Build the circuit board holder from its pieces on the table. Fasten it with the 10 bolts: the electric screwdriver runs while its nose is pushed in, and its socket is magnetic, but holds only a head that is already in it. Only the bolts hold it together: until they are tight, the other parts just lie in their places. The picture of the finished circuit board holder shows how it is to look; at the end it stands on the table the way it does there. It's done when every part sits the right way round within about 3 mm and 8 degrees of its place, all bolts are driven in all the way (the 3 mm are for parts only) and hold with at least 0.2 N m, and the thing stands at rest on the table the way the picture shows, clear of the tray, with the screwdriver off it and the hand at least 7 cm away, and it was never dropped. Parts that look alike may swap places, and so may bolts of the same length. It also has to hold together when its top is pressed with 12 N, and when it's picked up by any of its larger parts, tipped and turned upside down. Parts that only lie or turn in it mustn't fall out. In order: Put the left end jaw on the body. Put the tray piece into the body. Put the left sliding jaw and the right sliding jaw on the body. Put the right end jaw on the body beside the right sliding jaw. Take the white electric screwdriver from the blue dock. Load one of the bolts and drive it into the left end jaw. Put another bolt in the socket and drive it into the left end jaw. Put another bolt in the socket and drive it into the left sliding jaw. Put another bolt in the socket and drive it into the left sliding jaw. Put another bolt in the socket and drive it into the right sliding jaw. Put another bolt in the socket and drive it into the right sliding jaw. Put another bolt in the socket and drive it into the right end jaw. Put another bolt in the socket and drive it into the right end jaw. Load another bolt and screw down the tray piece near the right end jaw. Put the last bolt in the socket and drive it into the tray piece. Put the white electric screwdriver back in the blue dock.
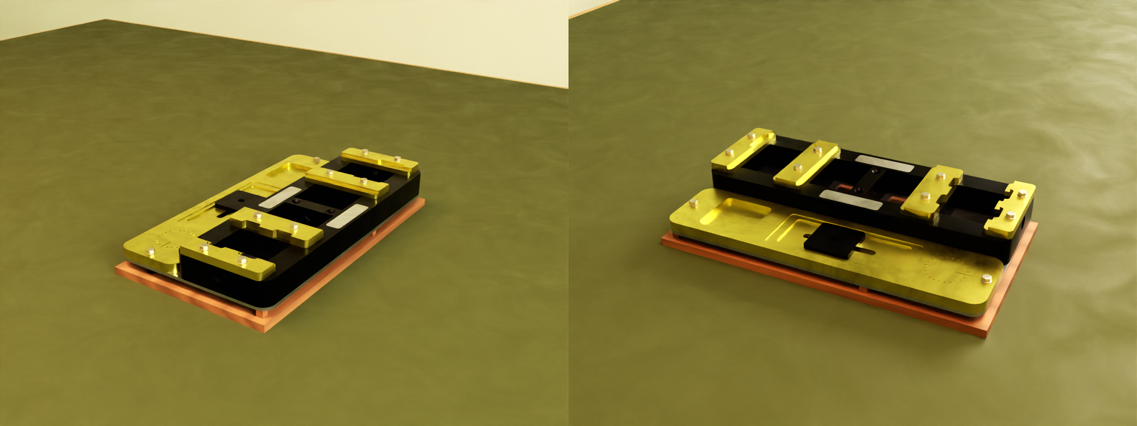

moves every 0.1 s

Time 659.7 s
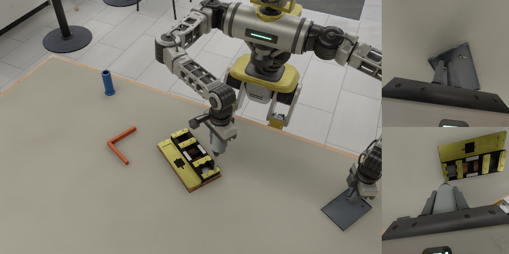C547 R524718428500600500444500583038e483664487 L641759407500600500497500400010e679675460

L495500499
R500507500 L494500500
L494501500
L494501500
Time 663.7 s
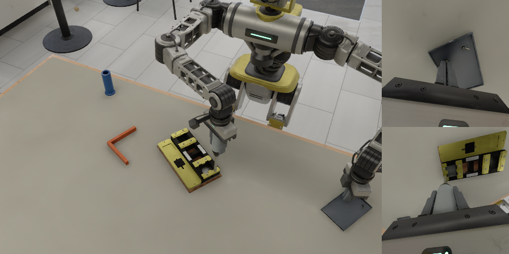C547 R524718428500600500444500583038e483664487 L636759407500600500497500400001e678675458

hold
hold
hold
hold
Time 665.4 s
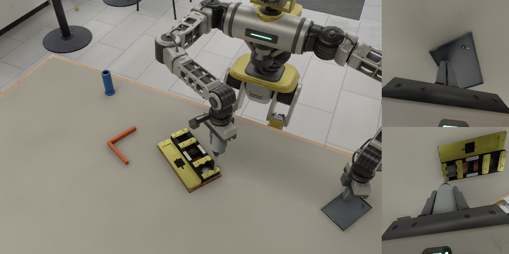C547 R524718428500600500444500583038e483664487 L636758407500600500496500400001e678675458

L493486502500509500500
L485487505500517500500
L476489510500526500500
L469492513501534500500
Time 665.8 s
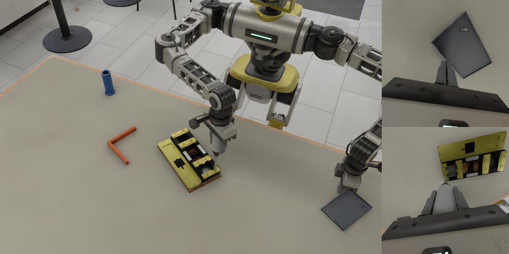C547 R524718428500600500444500583038e483664487 L628752411500600500465500406001e678674458

L465494515501540500500
L462495517500544500500
L462496517500545500500
L462496517500544501500e484502484
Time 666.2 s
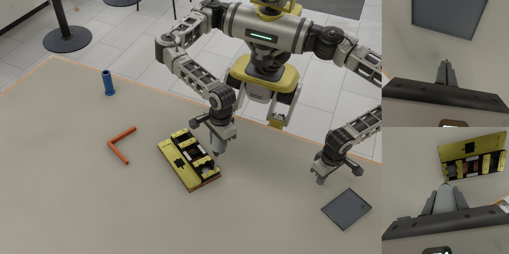C547 R524718428500600500444500583038e483664487 L611750418500600500414500448001e673676452

L462496517501544502500
L462495517501544503500
L461496517503543506500
L461496517504542510500
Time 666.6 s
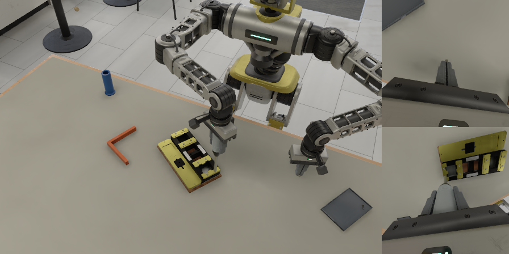C547 R524718428500600500444500583038e483664487 L594748425494600504401494512001e665678445

L461496517506541514500
L462495518507540518500
L462494518507538522500
L463494518507536525500
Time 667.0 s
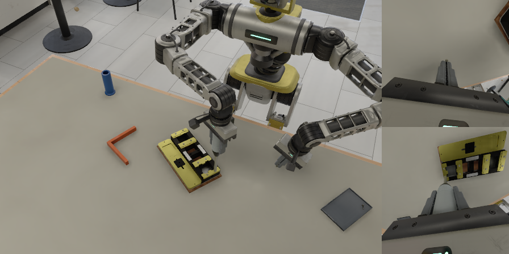C547 R524718428500600500444500583038e483664487 L577745433474594524431465563001e660681442

L463493517506534528500
L464493517504532530500
L464493518502531532500
L464492517500529535500
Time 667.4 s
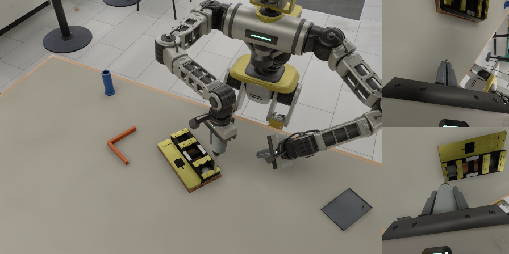C547 R524718428500600500444500583038e483664487 L561742441451574547490442581001e655688441

L465492517499526537500
L466492517497523538500
L466491517495520539500
L466491516494517541500
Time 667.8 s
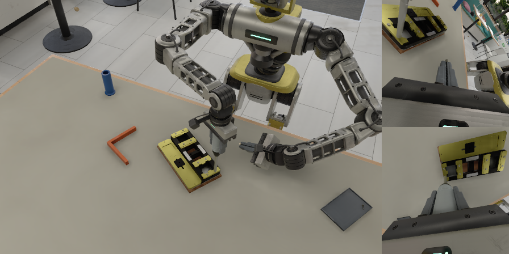C547 R524718428500600500444500583038e483664487 L545738448435543563548459577001e647700442

L469491514494514539500e476530510
L473492512494510535500
L479495510495507528500
L486497507496505519500
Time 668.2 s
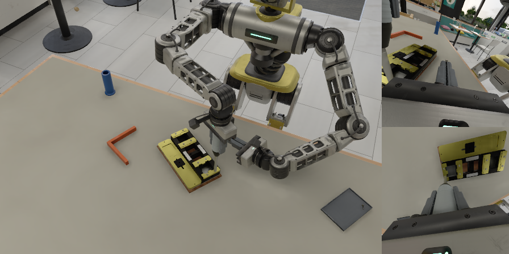C547 R524718428500600500444500583038e483664487 L535735453431515570570494571001e637713447

L492498503498503510500
L497499501499501504500
hold
hold
hold
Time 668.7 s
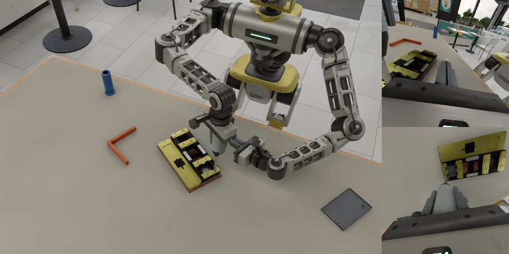C547 R524718428500600500444500583038e483664487 L533734454431512571572500570001e634715447

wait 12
R500506500
R500504499
R500501499
R501497500
